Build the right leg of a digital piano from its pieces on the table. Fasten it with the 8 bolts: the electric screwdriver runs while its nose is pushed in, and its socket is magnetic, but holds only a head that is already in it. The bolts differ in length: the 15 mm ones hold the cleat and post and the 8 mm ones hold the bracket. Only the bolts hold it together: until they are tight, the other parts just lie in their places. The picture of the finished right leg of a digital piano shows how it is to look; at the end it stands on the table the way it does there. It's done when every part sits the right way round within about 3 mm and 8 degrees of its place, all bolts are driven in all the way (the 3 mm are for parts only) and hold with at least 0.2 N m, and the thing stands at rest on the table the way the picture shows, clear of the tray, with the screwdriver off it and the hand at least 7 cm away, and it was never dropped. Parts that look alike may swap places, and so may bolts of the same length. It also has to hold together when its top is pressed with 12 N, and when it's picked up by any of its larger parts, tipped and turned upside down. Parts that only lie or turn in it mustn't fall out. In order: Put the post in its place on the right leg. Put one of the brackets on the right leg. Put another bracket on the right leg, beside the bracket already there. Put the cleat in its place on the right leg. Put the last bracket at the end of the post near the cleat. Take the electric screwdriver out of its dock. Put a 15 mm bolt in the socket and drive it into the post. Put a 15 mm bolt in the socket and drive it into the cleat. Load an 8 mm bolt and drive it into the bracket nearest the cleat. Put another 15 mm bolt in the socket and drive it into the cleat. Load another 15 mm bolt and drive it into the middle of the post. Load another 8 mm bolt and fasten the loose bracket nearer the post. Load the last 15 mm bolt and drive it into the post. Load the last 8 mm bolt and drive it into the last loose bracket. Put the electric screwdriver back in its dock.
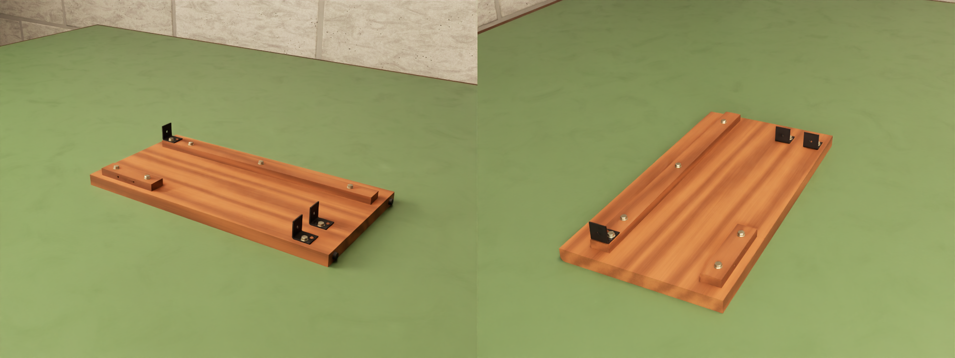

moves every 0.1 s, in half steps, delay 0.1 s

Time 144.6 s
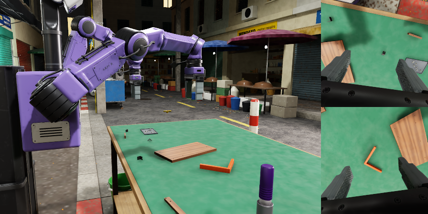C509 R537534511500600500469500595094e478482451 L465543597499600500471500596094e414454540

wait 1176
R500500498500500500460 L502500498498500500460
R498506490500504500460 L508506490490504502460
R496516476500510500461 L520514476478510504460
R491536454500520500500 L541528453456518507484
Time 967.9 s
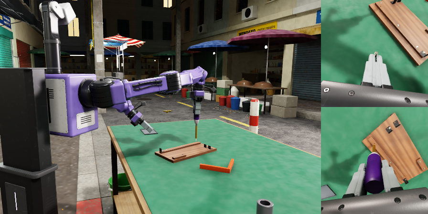C509 R552565592495600499513500401031e512516520 L489591598574567494491500400002e368530610

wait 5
R500504500
R500512500
R500516500
R500514498
R500510498
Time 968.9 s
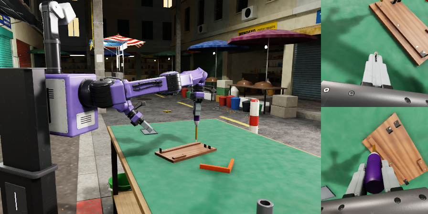C509 R552568592495600499513500401031e512517520 L489591598574567494491500400002e368530610

R500506498
R498502500
hold
hold
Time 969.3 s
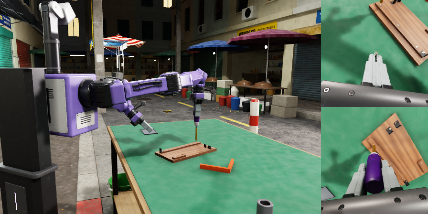C509 R552568592495600500513500401031e512517520 L489591597574567494491501400002e368530610

R498502500
R498502498
R500502496
R502502498
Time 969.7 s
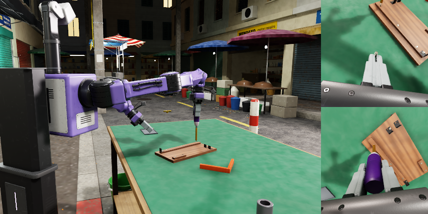C509 R552568592495600500513500401031e513517519 L489591597574567494491500400002e368530610

R504502502
R498498504
R494498504
R492498500
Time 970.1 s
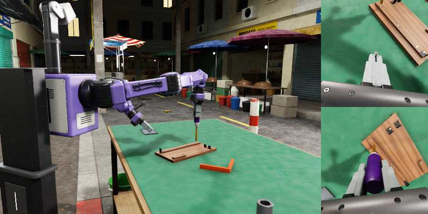C509 R552569592495600499513500401031e512518520 L489591598574567494491500400002e368530610

R494498496
R500498494
R504498496
R504498500
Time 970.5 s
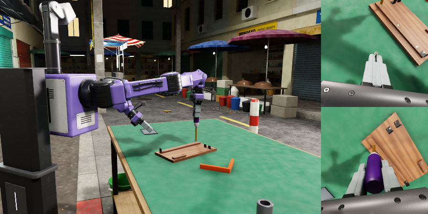C509 R552569592495600500513500401031e513517519 L489591598574567494491500400002e368530610

R502498504
R498498504
R494496502
hold
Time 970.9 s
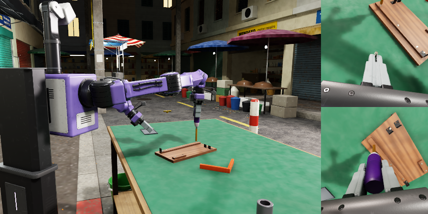C509 R552569592495600499513500401031e512517520 L489591598574567494491500400002e368530610

R498496498
hold
hold
R500500500
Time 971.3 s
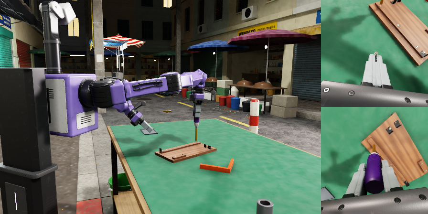C509 R552569592495600499513500401031e513517520 L489591598574567494491500400002e368530610

hold
hold
hold
hold
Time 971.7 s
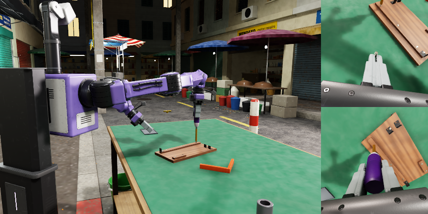C509 R552569592495600499513500401031e512517520 L489591598574567494491500400002e368530610

hold
hold
hold
hold
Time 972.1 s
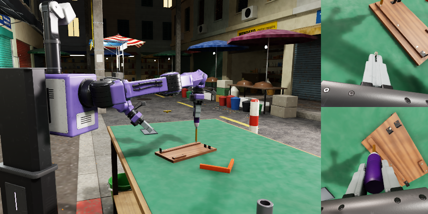C509 R552570592495600499513500401031e512517520 L489591598574567494491500400002e368530610

R498500500
R496504500
R496508500
R498508500
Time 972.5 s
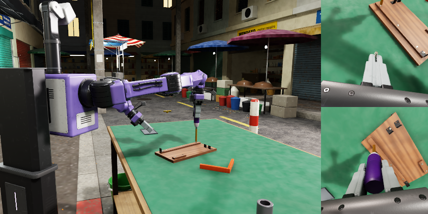C509 R552570592495600499513500401031e513518519 L489591598574567494491500400002e368530610

R498506500
R496508500
R496510498
R498512498
